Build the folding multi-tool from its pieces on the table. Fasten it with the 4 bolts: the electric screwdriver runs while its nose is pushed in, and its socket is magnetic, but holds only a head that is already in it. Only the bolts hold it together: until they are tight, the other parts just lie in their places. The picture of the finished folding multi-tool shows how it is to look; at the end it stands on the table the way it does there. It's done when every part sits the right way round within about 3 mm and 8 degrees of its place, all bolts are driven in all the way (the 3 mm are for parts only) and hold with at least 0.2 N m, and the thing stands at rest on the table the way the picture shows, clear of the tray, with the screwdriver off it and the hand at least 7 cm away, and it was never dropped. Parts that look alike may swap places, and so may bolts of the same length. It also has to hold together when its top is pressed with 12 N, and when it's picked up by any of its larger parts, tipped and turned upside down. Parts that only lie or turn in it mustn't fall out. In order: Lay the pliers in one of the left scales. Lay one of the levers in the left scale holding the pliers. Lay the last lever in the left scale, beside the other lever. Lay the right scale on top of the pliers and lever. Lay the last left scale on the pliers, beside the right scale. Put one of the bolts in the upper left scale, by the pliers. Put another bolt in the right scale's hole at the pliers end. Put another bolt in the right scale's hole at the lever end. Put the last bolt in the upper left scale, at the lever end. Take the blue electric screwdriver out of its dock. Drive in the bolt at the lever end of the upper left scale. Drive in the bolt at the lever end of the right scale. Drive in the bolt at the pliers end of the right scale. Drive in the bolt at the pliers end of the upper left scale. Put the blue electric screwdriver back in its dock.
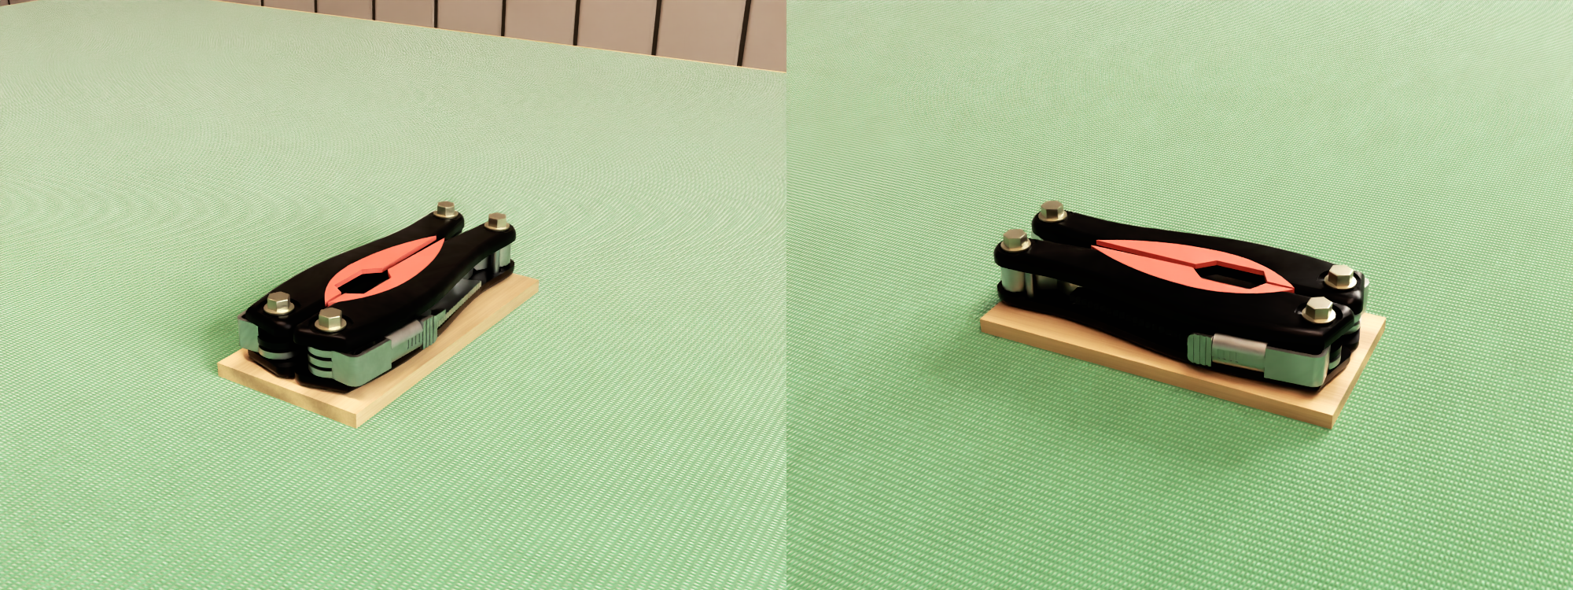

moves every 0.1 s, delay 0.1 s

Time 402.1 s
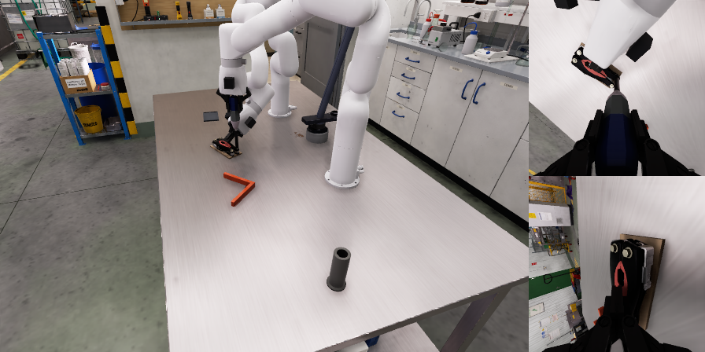C534 R463652536440559447545581539000e503528618 L474613524500600499598500480034e568523483

R500506500
R501507500 L500505500
hold
hold
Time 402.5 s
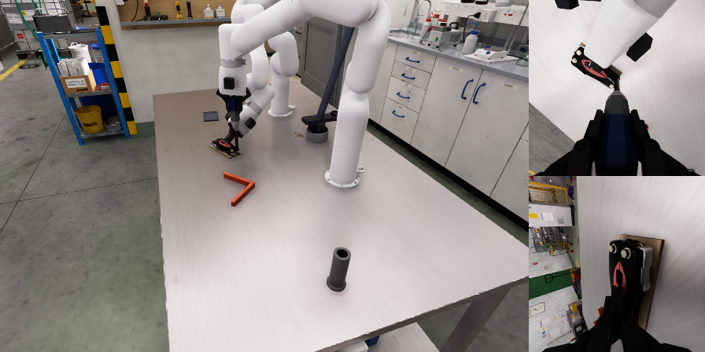C534 R463653536439558446544581538000e502528617 L473613524500600499598500480034e568523483

R501506500 L501504500
R501505500
L501504500
L500505500
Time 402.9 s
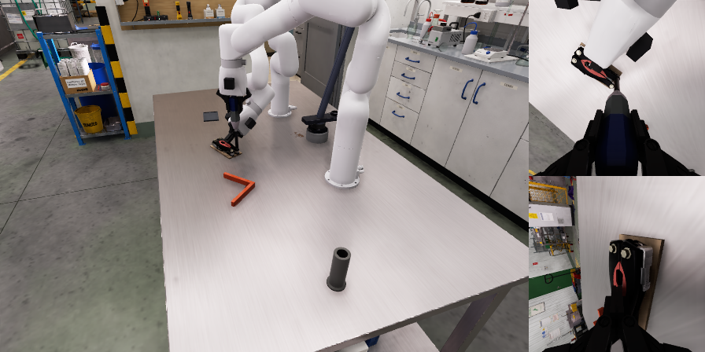C534 R463653536439558446544581538000e502528617 L474613524500600499598500480034e568523483

hold
hold
R501506500 L501504500
hold
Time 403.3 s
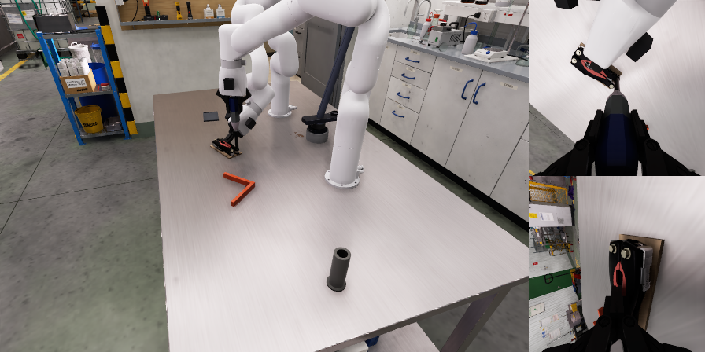C534 R463653536439558446544581538000e502528617 L473614524500600499598500480034e567523483

L501505500
R501505500
hold
hold
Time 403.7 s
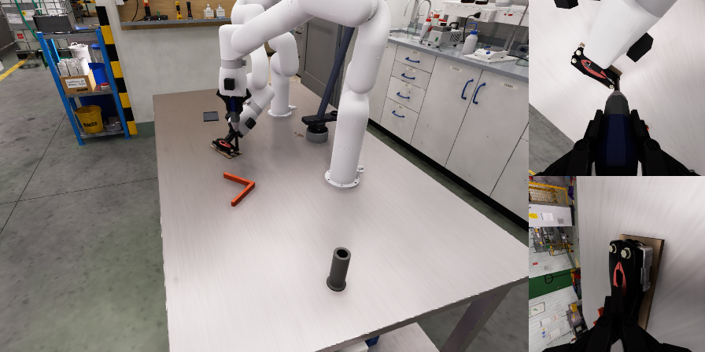C534 R463653536439558446544581538000e502528617 L474614524500600499598500480035e568523483

hold
hold
R501506500 L500505500
hold
hold
L501505500
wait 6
L501504499
L500503499
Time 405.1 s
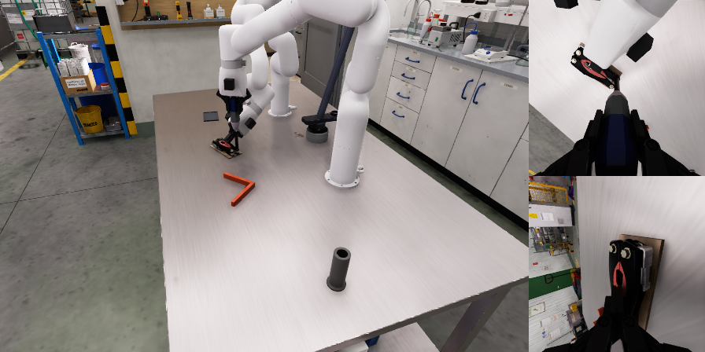C534 R463653536439558446544581538000e502528617 L474614524500600499598500480035e568523483

L500501499
L500499499
L500497500
L500494500
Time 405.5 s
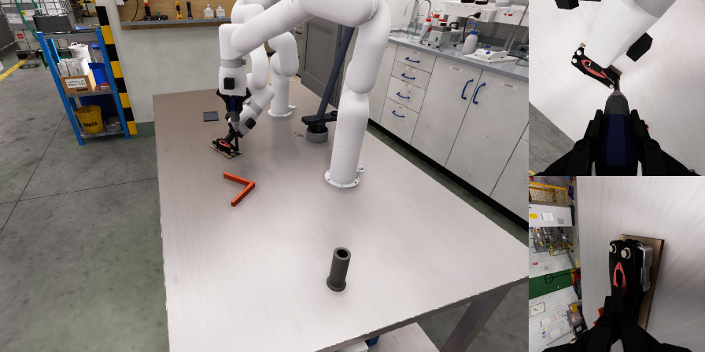C534 R463653536439558446544581538000e502528617 L474613524500600500598500480034e568523483

L500489500
L499483500
L499481500
L499481500
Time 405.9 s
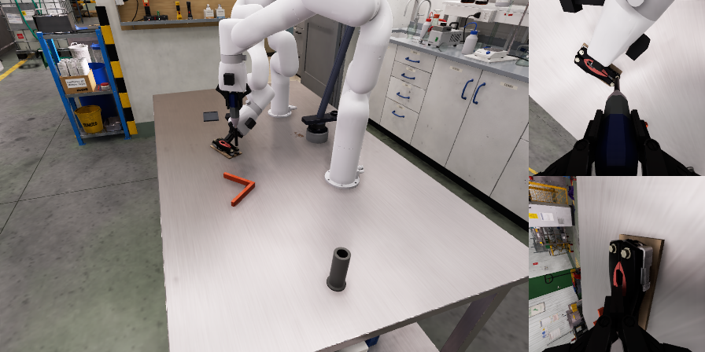C534 R463653536439558446544581538000e502528617 L473609524499600500598500480034e569523482

L499481500
L500484499
L500489500
L500493500
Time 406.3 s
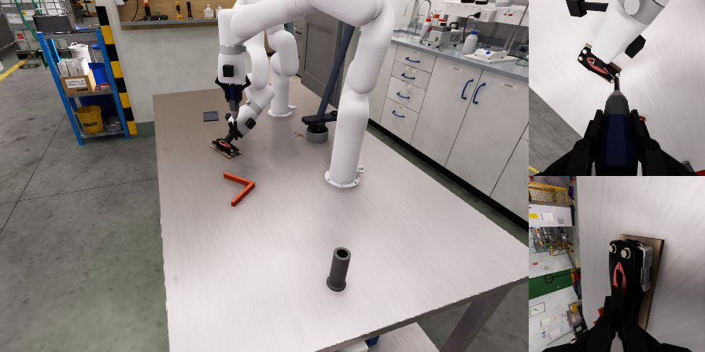C534 R463653536439558446544581538000e502528617 L473602524500600500598500480034e571523482

hold
L500498500
hold
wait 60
R501505501 L500496500
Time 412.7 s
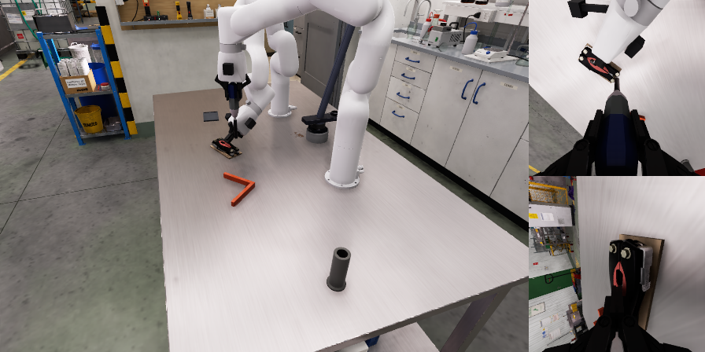C534 R463653536439558446544581538000e502528617 L473601524500600500598500480034e571523482

R501504500 L500492501
R501502500501500499514 L501486497500499500500
R501499500501500499507 L505481490500497500500
R502494501500499500508 L509480478500494500500
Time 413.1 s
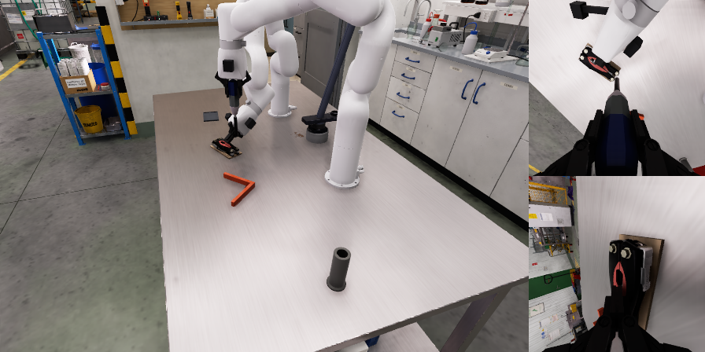C534 R463653536439559447544581539000e502528617 L474597523500600499598500481034e571523482

R503489503 L514483469500492500500
R507486507500500500509 L518489461500490500500
R513483511 L520492458500489500500
R519482515500500500506 L521494455500488499500
